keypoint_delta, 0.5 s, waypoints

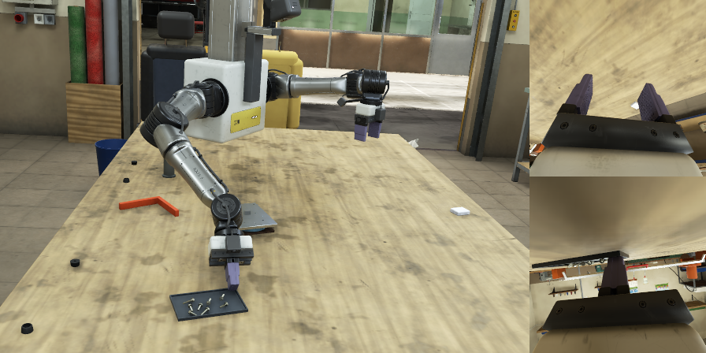R -33 607 1106, 15 65 -75, 98 2 22, 0. L 356 410 1766, -1 100 -1, 67 1 75, 72. Base. Camera 633, 2 31 95, 100 -6 0

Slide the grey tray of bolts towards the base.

R554501551515521523514521527 L500500500 B500500500
